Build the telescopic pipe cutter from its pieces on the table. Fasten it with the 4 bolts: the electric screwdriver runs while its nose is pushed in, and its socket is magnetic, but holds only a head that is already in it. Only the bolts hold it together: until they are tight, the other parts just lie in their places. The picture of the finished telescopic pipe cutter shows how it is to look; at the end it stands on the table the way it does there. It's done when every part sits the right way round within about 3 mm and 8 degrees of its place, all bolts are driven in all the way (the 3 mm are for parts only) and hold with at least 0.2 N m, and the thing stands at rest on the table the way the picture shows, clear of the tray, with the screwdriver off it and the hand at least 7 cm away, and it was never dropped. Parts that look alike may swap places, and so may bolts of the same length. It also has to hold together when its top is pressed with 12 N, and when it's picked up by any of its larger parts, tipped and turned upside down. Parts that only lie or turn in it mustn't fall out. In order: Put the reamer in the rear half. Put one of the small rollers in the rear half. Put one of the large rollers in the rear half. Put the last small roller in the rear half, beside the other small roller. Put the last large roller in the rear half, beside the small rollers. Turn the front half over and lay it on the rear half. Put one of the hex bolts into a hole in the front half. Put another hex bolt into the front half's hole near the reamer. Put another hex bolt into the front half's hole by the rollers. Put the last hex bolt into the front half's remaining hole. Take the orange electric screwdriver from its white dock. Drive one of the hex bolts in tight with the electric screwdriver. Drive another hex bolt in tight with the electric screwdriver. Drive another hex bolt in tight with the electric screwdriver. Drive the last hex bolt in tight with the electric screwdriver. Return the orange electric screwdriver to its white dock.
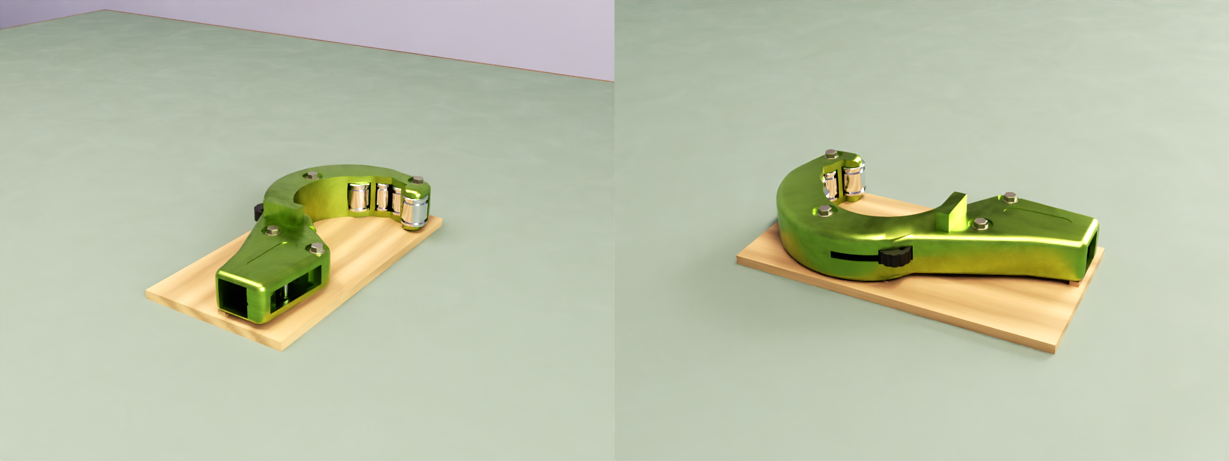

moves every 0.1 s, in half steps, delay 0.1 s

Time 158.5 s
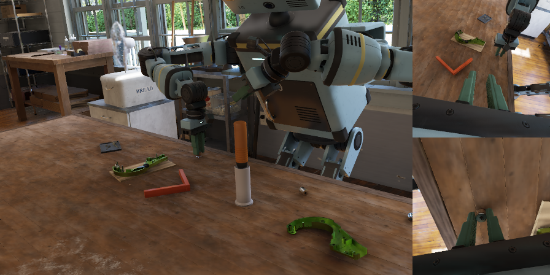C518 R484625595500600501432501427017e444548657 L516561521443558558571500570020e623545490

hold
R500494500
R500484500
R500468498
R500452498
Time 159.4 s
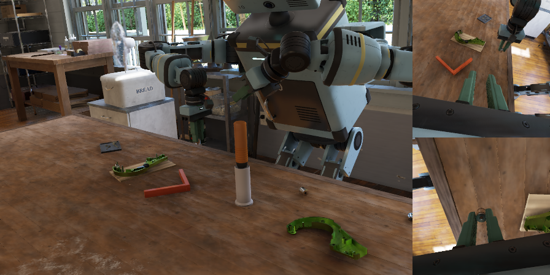C518 R484611595500600501432501427017e444541658 L516561521443558559571500570020e623544490

R500490502
hold
R502504502
hold
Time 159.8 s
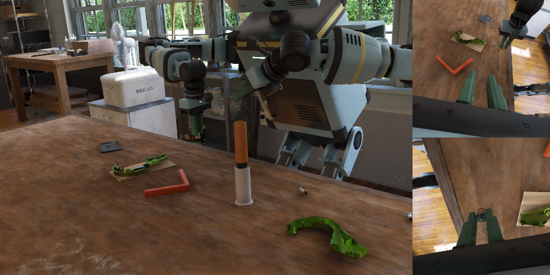C518 R484607595500600501432501427017e444539659 L516561521443558558571500570020e623544490

hold
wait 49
B500499500
B501497500
B502493500
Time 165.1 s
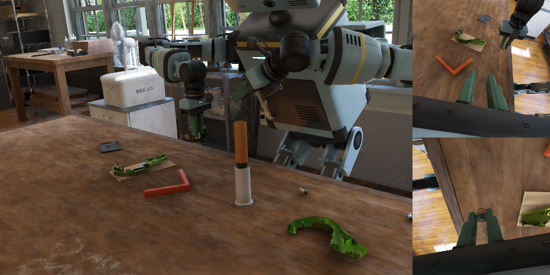C518 R484607595500600501432501427017e444539659 L516561521443557558571500570020e623544490

B503488500
B503484500
B504481500
B505478500
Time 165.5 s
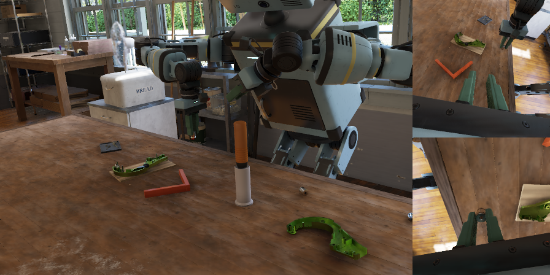C518 R479607598500600501432501427017e440539661 L511561525443557558571500570020e619544492

B506474500
B507471500
B507469500
B508467500
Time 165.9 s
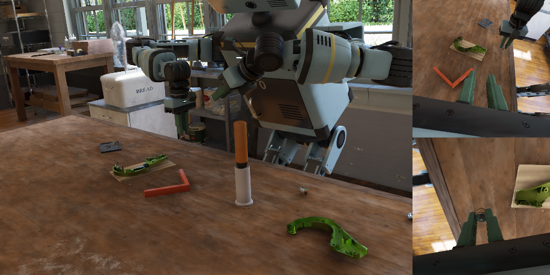C518 R469607605500600501432501427017e430539668 L500561531443557558571500570020e610544499

B508465500
B508464500
B508463500
B509463501
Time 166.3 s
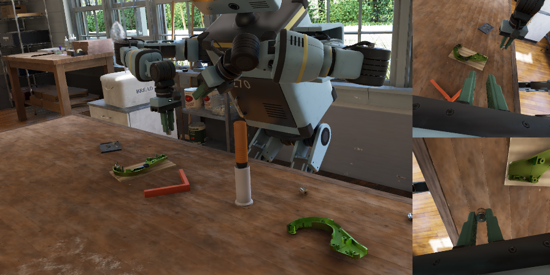C518 R456607614500600501432501427017e417539676 L487561540443557558571500570020e596544507

B509463501
B509463500
B508464500
B508465500
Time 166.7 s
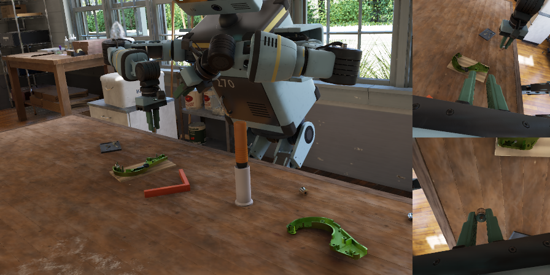C518 R442607623500600501432501427017e403539685 L473561549443558558571500570020e582544517

B507467500
B507469500
B506472500
B506475500
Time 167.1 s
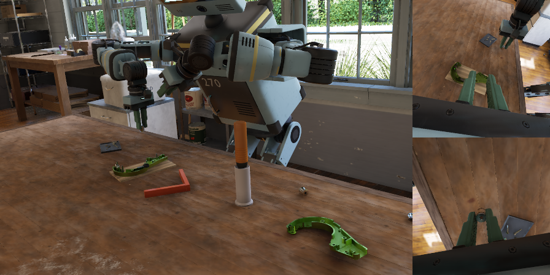C518 R429607631500600501432501427017e390539694 L461561557443558558571500570020e570544525

B505478500
B504481500
B504485500
B503489500
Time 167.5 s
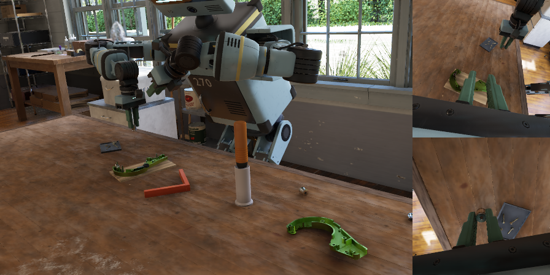C518 R421607636500600501432501427017e381539699 L453561563443558558571500570020e561544531

B502493500
B501497500
hold
hold
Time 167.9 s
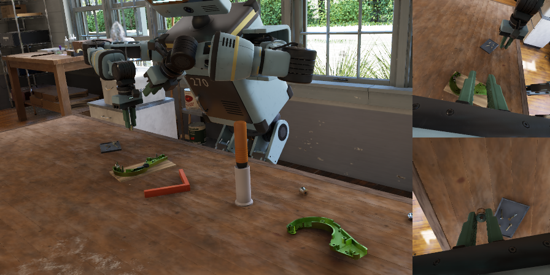C518 R419607637500600501432501427017e378539701 L450561564443558558571500570020e558544533

hold
hold
hold
hold
hold
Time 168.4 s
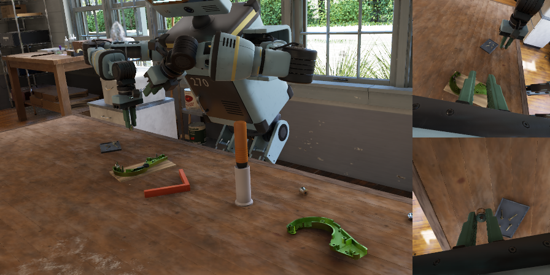C518 R419607637500600501432501427017e378539701 L450561564443558558571500570020e558544532

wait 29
R500498500 L500500500500500500511
R500490496 L496504506502500502500
R501478488496500498500 L489512513504500504500
R504468470487500487500 L482530521513502513500
R506460454476502476500 L476546526526502524500
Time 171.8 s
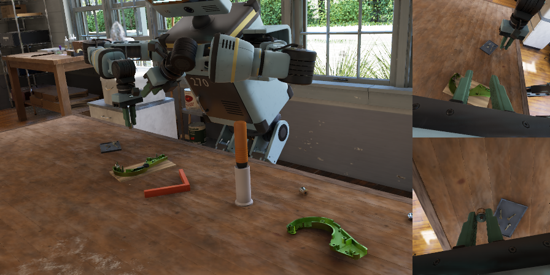C518 R419605636501600500432501427017e379538701 L449563565442556559571500570031e558545532

R508462447467502467500 L474558526535502533500
R513466445461502463500 L474564524539502537500
R513470443459502461500 L478564520537502535500
R511474441457502458500e503534538 L483560515531500533500
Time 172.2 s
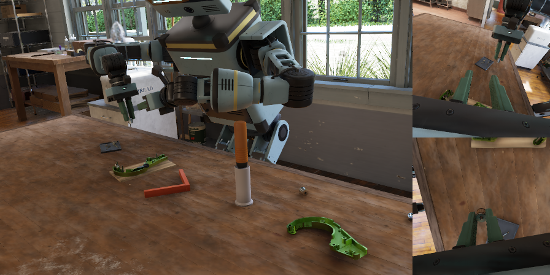C518 R422597625523595477431500428017e378541709 L444574571434526571573500568031e557563535

R511478439457502456500 L489546511520500522500
R511478437455502456500 L493532509511500511500
R513480437455502456500 L496516504
R513480437457502456500
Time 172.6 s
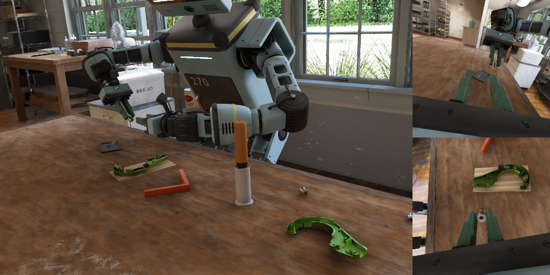C518 R425591611550571450430499429017e379550714 L441585574432502573573500568031e555579540

R515482437457502456500 L500500500
R517484439457502456500
R521488436457500456500
R524490432457500458500
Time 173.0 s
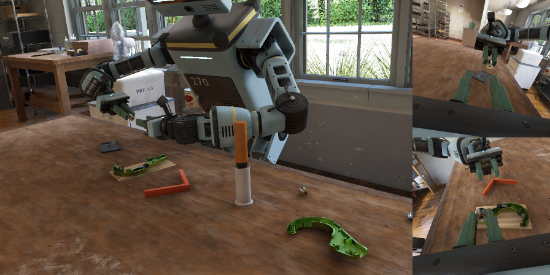C518 R428587597567532433429500430017e382568712 L441585574432502573573500568031e555579541

R523494438468502469500
R524496448485502485500
R523496464495500494500e507514464
R514498481
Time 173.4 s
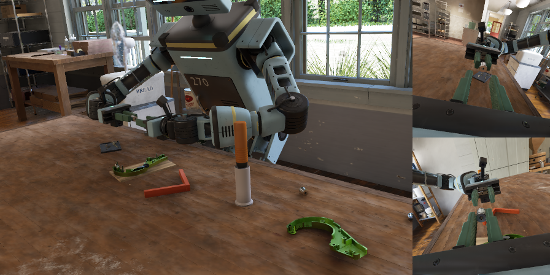C518 R433585584570501429429500430017e391587701 L441585574432502573573500568031e555579541

R504500494
R502500500
hold
hold
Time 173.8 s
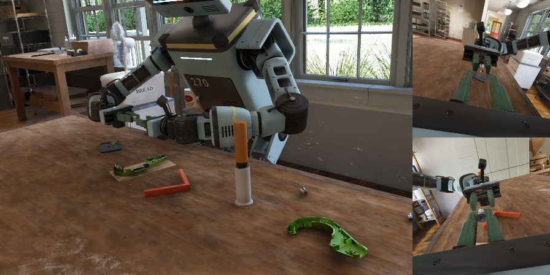C518 R435585582570500429429500430017e391587699 L441585574432502573573500568031e555580540

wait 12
L498500506
L493500511
L484502519500498500500
L478504524502496500500
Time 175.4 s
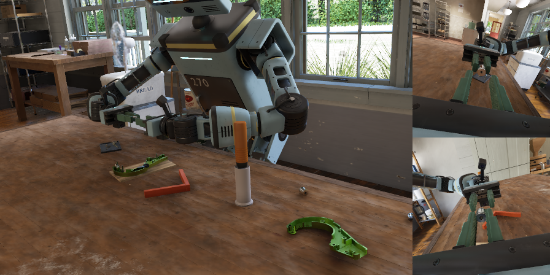C518 R435585582570500429429500430017e391587699 L440585576432502573573500568031e555580541

L480502522
L485500517e486498499
L489498511
L494498505
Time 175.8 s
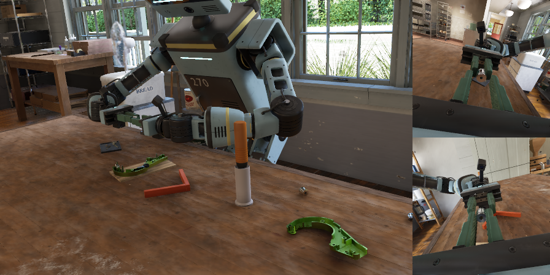C518 R435585582570500429429500430017e391587699 L436586580431501572572500569031e551581541

L498500504
hold
L500500500
L500500498500500500469
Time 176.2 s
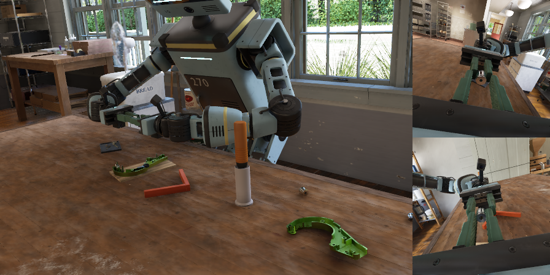C518 R435585582570500429429500430017e391587699 L435585581431501572572500569031e550581541

hold
L500500500
hold
hold
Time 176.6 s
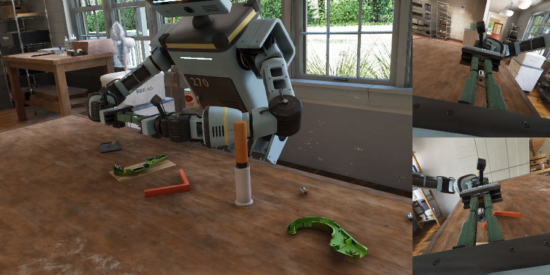C518 R435585582570500429429500430017e391587699 L435585581431501572572500569017e550581541

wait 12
R500500500500500500514
R500500500500500500509
hold
hold
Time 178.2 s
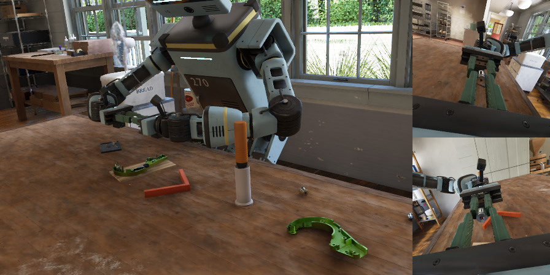C518 R435585582570500429429500430027e391587699 L435586581431501572572500569017e550581541

hold
R496500504
R487498513
R474498522
R461490535 L496500496498500500500
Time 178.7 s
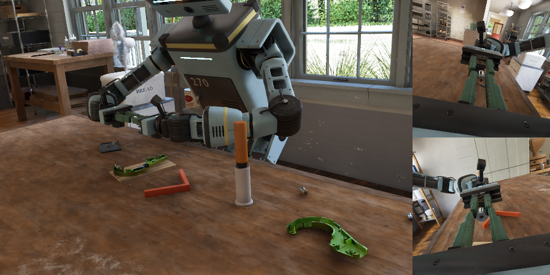C518 R433585583570500429429500430026e390587700 L435586581431501572572500569017e550581541

R446474552 L491502489496500498500
R436468565 L485504483491500489500
R436476571 L482510478480500478500
R438490567 L482516476470500469500
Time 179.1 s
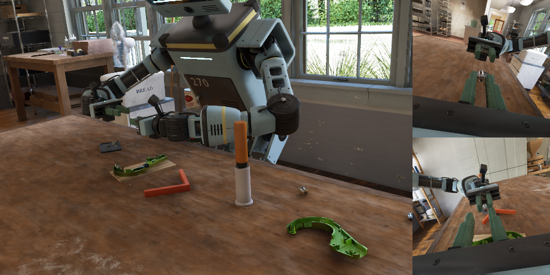C518 R422580594570500428428500430026e388583711 L433586579431506572572500569017e549579540

R441502561 L482522476463500463500
R448508550 L482524476459500459500
R465512533e500490524 L484526477459498459500
R483510517 L486526475459498459500
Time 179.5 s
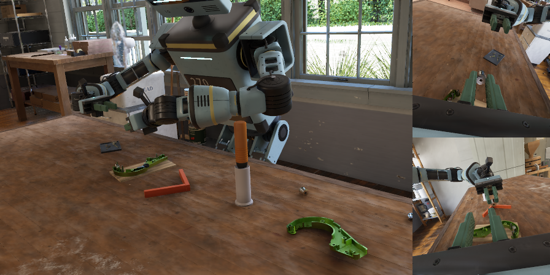C518 R409580607570500428428500430026e388580722 L429591574438542566572499569017e541561534

R494504505 L486528475459498457500e431412504
L484530477459498457500
L486530479457498458500
L488530481457500458500
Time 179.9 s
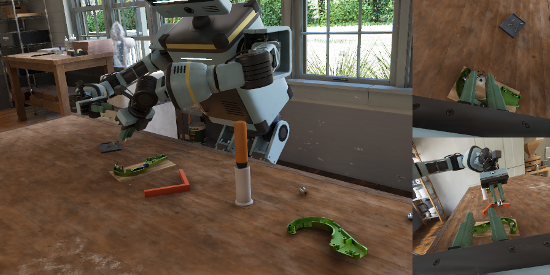C518 R407581609570500429429501430026e388580724 L426597568456577546570497571017e526543535

L489532483457498458500
L491534487459498461500
L495536490459500461500
L497540492465500465500e421486558
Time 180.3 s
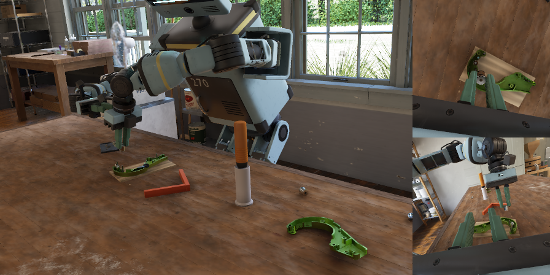C518 R407581609570500429429500430026e388580724 L424604563484597517568499573017e508533544

Re502498500 L496542496478500478500
L498538498491500491500
L502530500
L498506500
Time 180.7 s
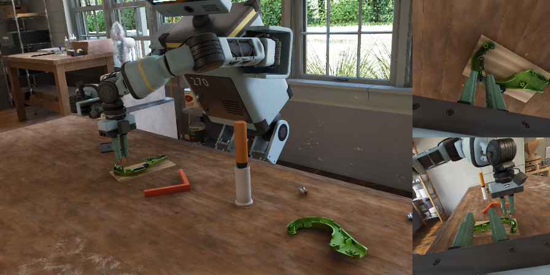C518 R407582609570500429429501430026e389580724 L424613561502600499568499573017e496534552

L500506502
R500502500
hold
hold
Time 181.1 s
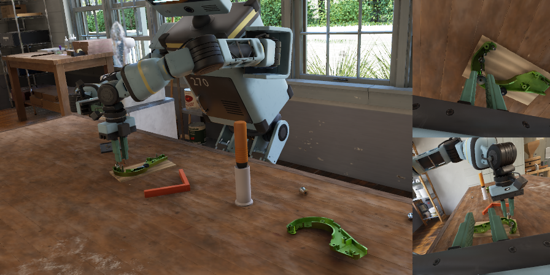C518 R407581609570500429429500430026e388579724 L423614561501600499568500573017e495534552

hold
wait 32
L498502504
L495504508502500502500
L495504508
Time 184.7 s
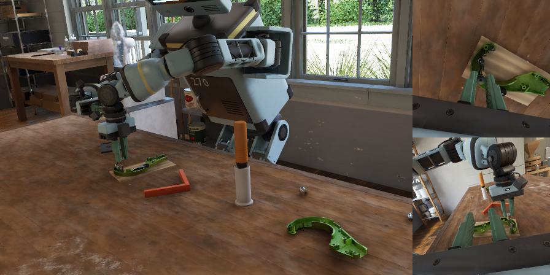C518 R407581609570500429429500430026e388580724 L423614562501600499568500573017e495535552

L500504504502500500500
L500504502
L500504498
L500504498
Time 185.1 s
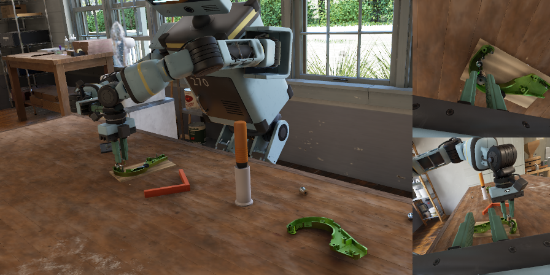C518 R407581609570500429429500430026e388580724 L423615563501600501568499573017e495536552

L500504498
L498508500
L498514500
L500500500
hold
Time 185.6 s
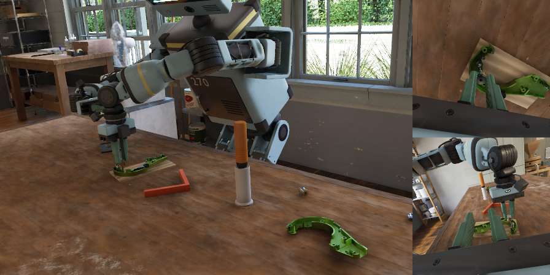C518 R407581609570500429429500430026e388580724 L423615563501600500568499573017e495536553

L498500498
hold
hold
hold
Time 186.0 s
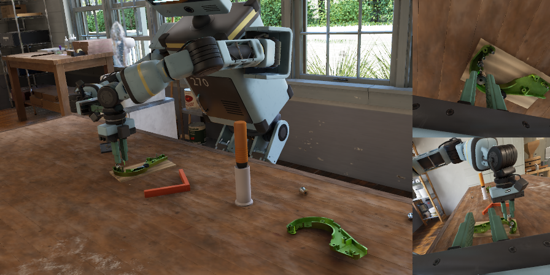C518 R407581609570500429429500430026e388580724 L422615563501600501568499573017e495536553

L500500500
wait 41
L498500500
L498502500
L498504502
L500502500
hold
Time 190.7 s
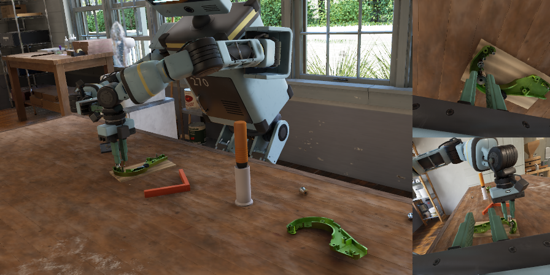C518 R407581609570500429429500430026e388580724 L422616562501600501568499573017e494536553

L504500498
L504500500
L504500502
L502500504
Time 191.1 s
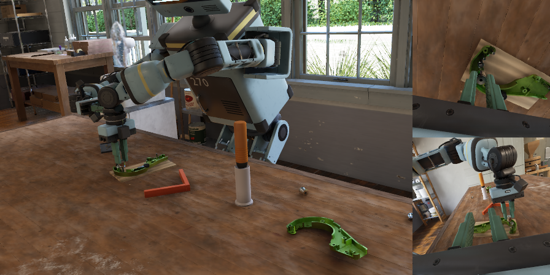C518 R407581609570500429429500430026e388580724 L423616562500600501568499573017e495536552

L498498502
L496498502
L496500500
hold
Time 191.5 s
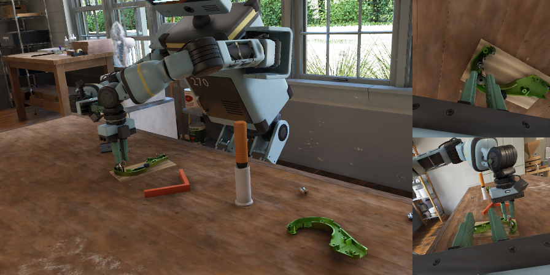C518 R407581609570500429429500430026e388580724 L422615563501600501568499573017e495536553

hold
L500504498
L500506498
L500510500
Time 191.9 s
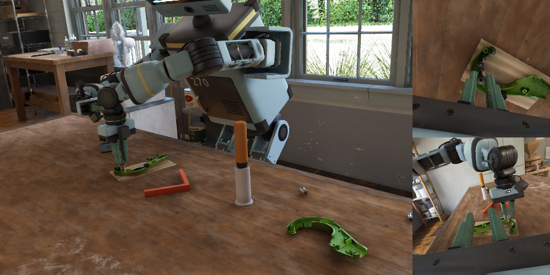C518 R407581609570500429429500430026e388580724 L422616563501600501568499573017e494536553

L498510500
L498510498
L500508498
L500508500
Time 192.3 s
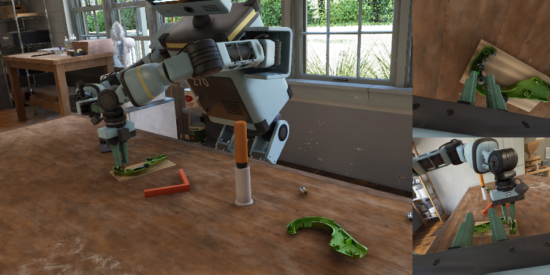C518 R407581609570500429429500430026e388580724 L422618563501600501568499573017e494538553

L500508500
L500510500
L500510500
L500510500
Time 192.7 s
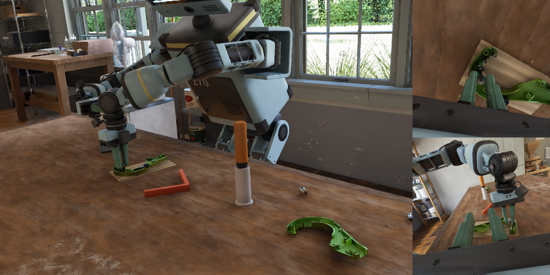C518 R407581609570500429429500430026e388580724 L422620563501600501568499573017e494539553

L500510500
L500508500
L500506500
hold
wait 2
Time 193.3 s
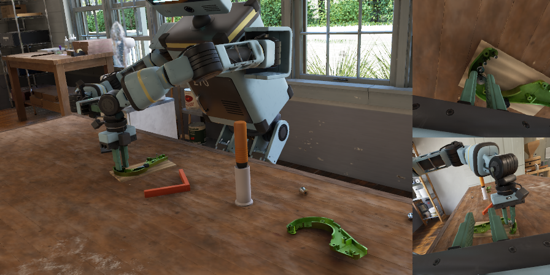C518 R407581609570500429429500430026e388580724 L422621563500600500568499573017e494540553

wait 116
R498498502 L500506500500500500515
R491490507 L500506500500500500505
R478484520 L500504500
R461484539 L500494500
R447490556 L502486500
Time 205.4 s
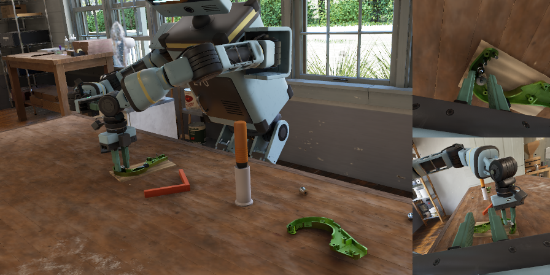C518 R405579611570500429429500430026e388578726 L422622563501600500568499573022e494540553

R445500562 L500478500
R454510552 L498468500
R469518534 L496460500
R483518517 L498462502
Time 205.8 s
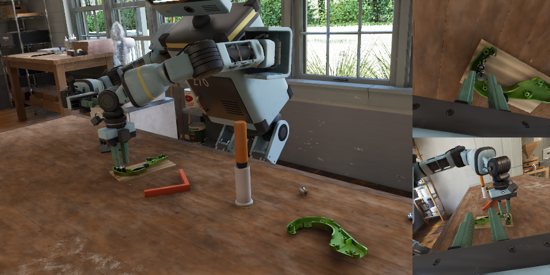C518 R393579623570500428428500430026e389575733 L422617563500600500568499573022e494537553

L500470502
R500502500 L500482500
hold
hold
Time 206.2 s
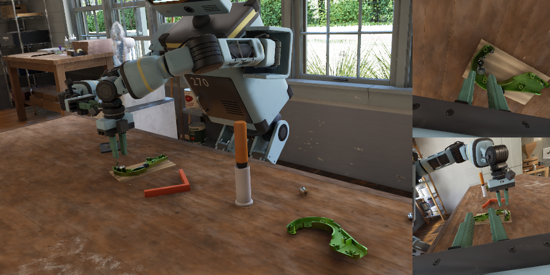C518 R391581626570500429429500430026e389575733 L422611563500600500568499573022e495534553

L500500500
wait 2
B500501500
B500504500
B500508500
L502500498 B500512500
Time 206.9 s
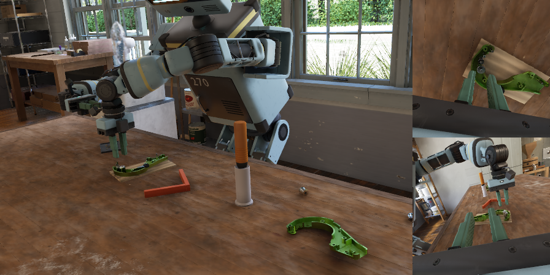C518 R392581625570500429429500430026e390575733 L422610563501600500568499573022e496534552

B500517500
B500520500
B500523500
B500526500
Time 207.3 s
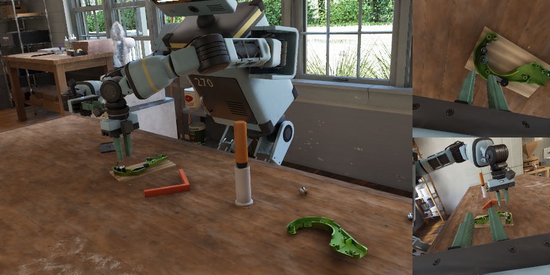C518 R396581620570500429429500430026e395575728 L427610557501600500568499573022e500534547

B500529500
B501532500
B501534501
B500535501
